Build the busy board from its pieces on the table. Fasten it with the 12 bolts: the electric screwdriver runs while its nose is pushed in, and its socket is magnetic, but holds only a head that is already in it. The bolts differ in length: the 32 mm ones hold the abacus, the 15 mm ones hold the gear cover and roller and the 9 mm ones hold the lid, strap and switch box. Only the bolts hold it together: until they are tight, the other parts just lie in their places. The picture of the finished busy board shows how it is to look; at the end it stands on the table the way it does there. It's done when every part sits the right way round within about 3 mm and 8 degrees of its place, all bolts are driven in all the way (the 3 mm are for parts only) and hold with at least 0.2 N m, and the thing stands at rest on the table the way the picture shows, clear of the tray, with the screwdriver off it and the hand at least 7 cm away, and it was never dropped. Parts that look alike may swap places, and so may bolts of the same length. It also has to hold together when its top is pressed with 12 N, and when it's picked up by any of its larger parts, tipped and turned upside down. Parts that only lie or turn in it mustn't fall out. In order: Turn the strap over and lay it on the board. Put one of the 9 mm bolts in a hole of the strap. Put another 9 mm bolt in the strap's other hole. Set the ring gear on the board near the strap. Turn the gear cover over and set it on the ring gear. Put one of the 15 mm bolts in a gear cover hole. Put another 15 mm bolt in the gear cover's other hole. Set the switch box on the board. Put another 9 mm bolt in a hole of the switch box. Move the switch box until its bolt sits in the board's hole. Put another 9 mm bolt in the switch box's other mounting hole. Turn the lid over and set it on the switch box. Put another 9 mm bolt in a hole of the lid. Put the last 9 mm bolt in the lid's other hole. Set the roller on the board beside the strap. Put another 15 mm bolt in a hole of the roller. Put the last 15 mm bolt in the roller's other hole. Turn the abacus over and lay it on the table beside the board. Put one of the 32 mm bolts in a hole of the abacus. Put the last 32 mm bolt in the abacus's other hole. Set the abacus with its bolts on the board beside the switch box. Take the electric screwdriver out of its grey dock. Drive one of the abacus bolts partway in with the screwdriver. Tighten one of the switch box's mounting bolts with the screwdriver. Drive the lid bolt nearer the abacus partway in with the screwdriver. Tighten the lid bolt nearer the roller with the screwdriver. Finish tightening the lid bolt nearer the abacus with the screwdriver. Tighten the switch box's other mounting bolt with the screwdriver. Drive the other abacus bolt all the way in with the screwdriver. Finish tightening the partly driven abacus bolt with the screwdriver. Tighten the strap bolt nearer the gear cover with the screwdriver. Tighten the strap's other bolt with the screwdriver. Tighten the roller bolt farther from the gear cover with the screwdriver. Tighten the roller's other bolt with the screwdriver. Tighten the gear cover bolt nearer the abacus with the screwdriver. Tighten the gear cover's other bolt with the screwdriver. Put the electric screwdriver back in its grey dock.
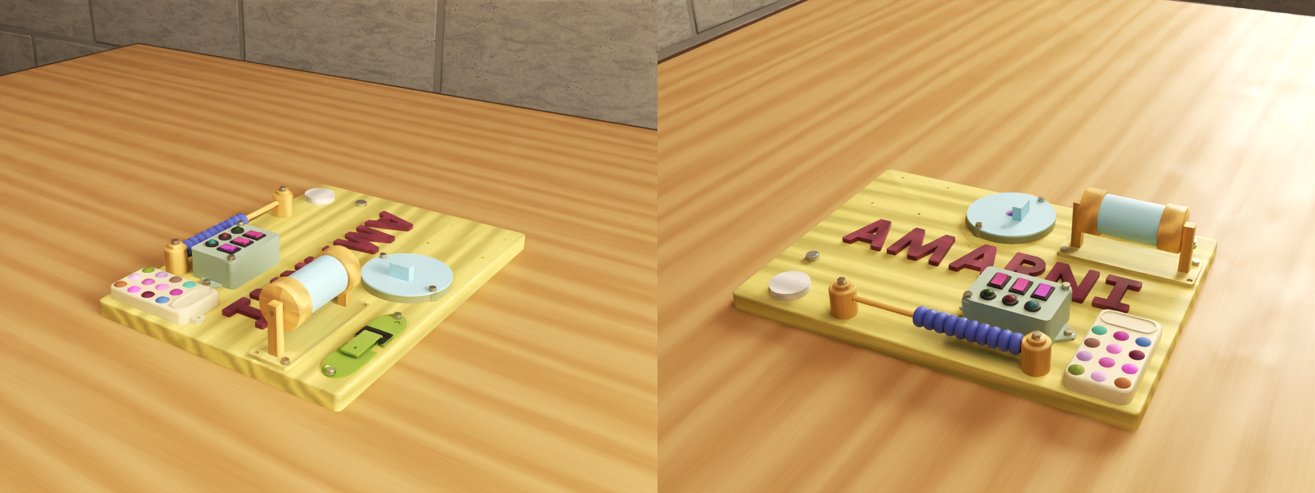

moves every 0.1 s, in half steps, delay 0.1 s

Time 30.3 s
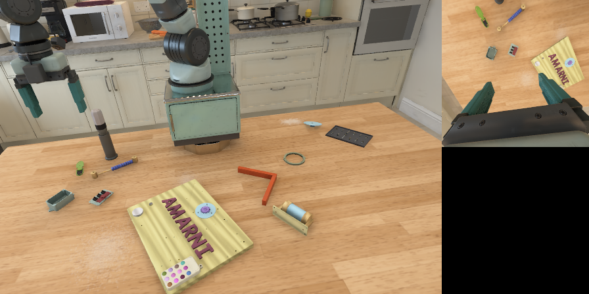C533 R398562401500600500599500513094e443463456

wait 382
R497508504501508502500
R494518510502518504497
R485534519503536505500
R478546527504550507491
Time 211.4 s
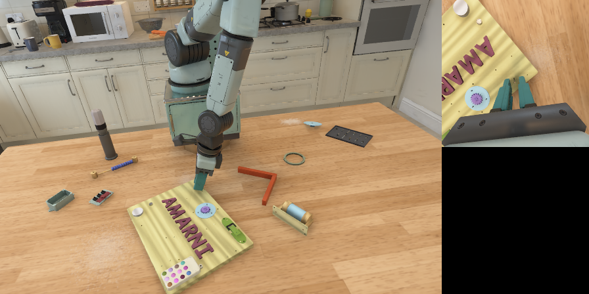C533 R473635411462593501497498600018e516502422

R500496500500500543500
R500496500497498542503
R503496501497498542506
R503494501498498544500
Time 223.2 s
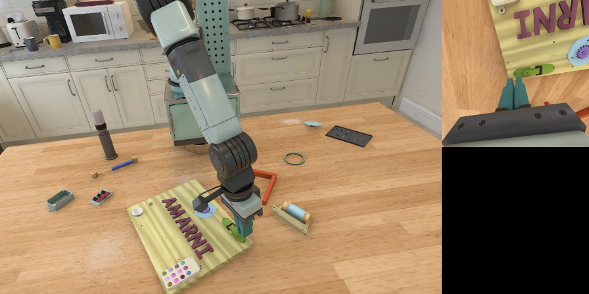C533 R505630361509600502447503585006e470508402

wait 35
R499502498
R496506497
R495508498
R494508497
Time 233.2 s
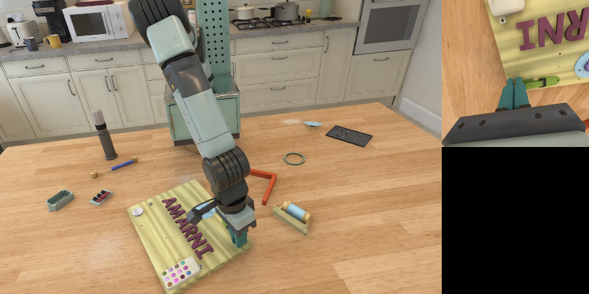C533 R502636358509600503447503585006e468514400

hold
R499500503
hold
R496500502
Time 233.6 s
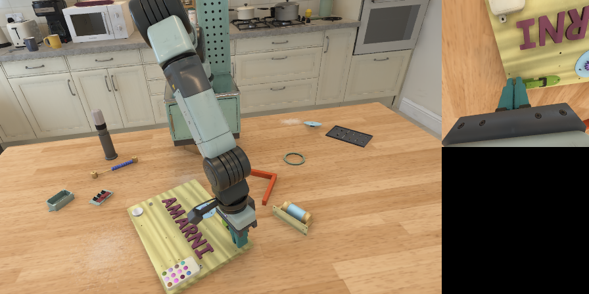C533 R502636359509600503447503584006e468514400

hold
R497500499
R499500498
hold
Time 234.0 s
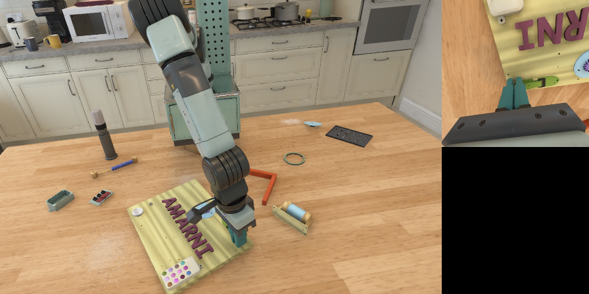C533 R501636359509600502447503584006e468514400

R503500501
hold
hold
hold
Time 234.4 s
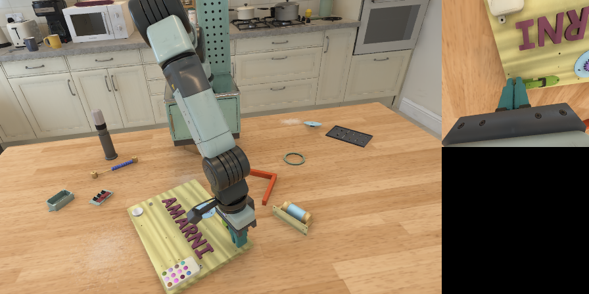C533 R502636359509600503447503584006e468514400

hold
hold
hold
hold
hold
R500502500
hold
R500500500
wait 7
R500498500
R500492500
R501486502
R504484503
R507482505
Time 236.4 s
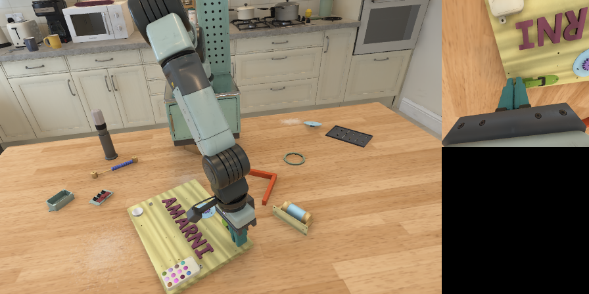C533 R502634359509600502447503584006e468512401

R510482506
R511484508
R513486507
R510486506
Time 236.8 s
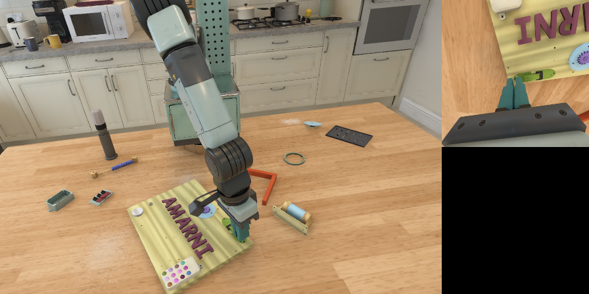C533 R504631360509600502447503585006e469509402

hold
R501498502
hold
hold
hold
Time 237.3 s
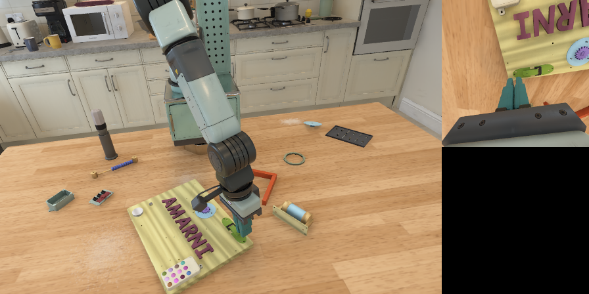C533 R505629361509600503447503584006e470508403

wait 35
R499504498
R496508497
R495510496
R495508496
R495508496
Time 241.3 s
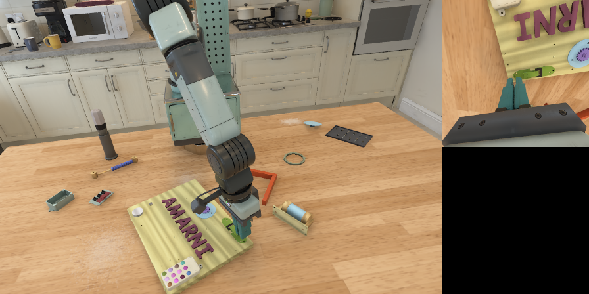C533 R504631360509600503447503584006e469510402

R493510495
R493510495
R494510497
R496510497
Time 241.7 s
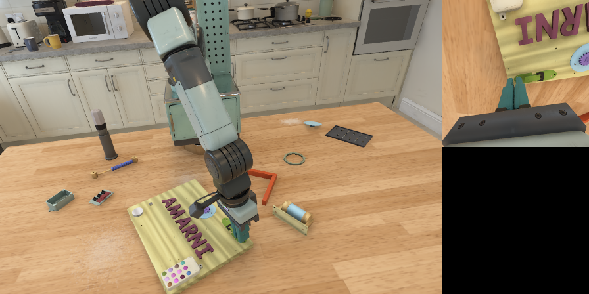C533 R503633359509600503447503584006e469512401

R496512497
R496510497
R497510499
R500508500
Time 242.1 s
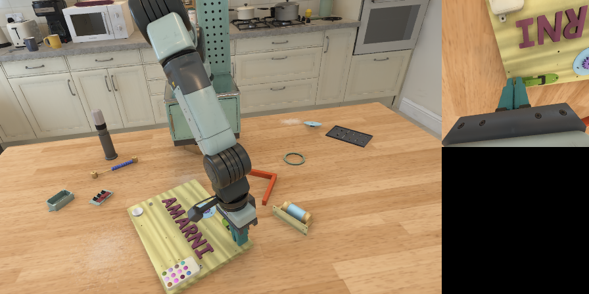C533 R502635359509600503447503584006e468513400

R502508499
R502506499
R499506498
R499506498
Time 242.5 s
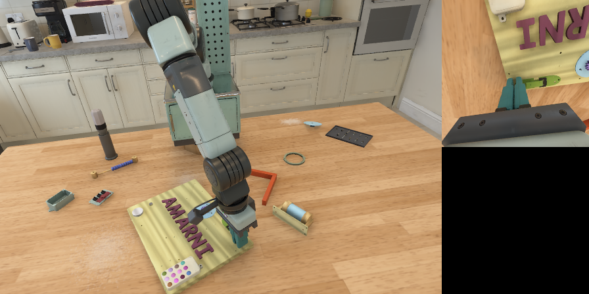C533 R502636359509600503447503584006e469514400

hold
hold
R502500499
hold
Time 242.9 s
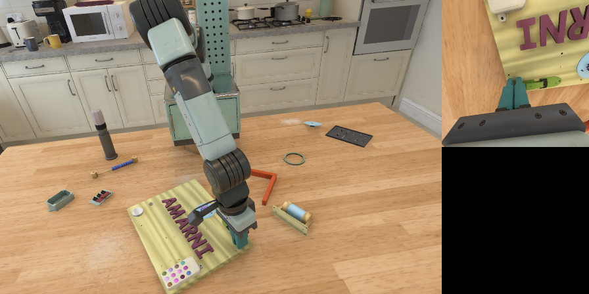C533 R502637359509600503447502584006e469515400

hold
hold
R500500500500500500514
R500500500500500500506
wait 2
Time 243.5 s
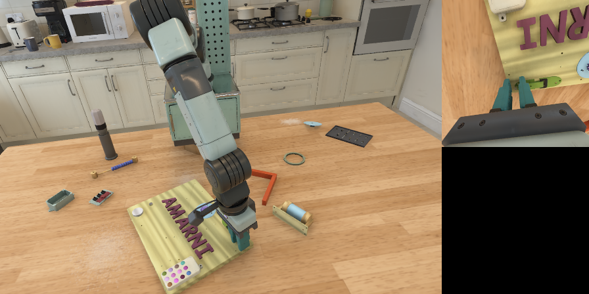C533 R502637359509600503446502584012e469515400

hold
hold
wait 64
R502492499
R504480500
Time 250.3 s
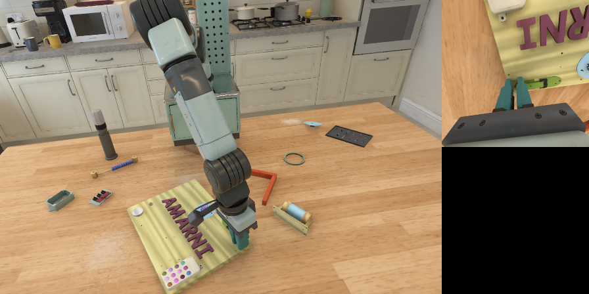C533 R502637359509600503447502584012e469515400

R518472513
R538472534500498500500
R558476555501494502504
R567484571501494502500
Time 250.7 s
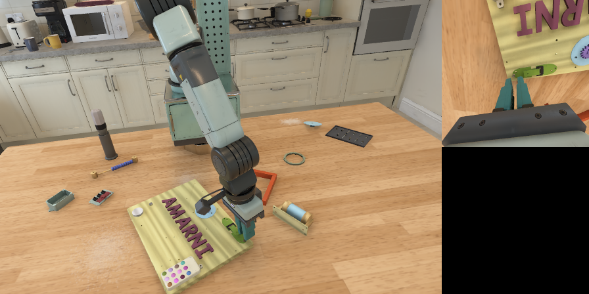C533 R509631365508600503445502584012e473508403

R572486582501492502503
R569486581501492502500
R570486583501492502500
R566490583501494502500
